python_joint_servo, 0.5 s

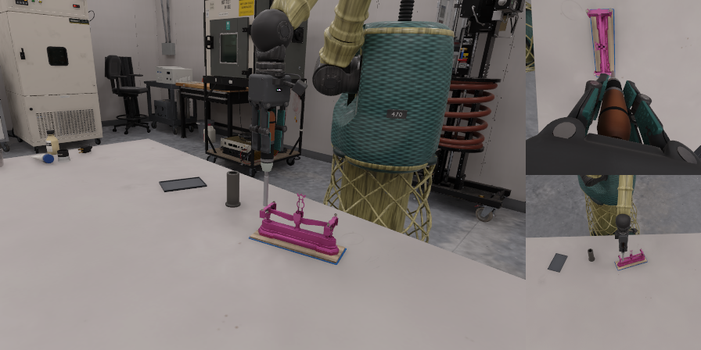R joints 150 -13 -22 118 -147 42 83, 637 -324 253, 1 0 -100, 84 -54 1, 28. Torso joints 605. Camera 1378 -160 429, -92 -22 -32, -24 97 3
arm.servo_j([2.618, -0.226, -0.387, 2.053, -2.557, 0.734, 1.448])
arm.gripper.move(0.028)
torso.move(0.605)

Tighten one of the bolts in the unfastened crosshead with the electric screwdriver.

arm.servo_j([2.671, -0.249, -0.210, 2.033, -2.604, 0.702, 1.644])
arm.gripper.move(0.000)
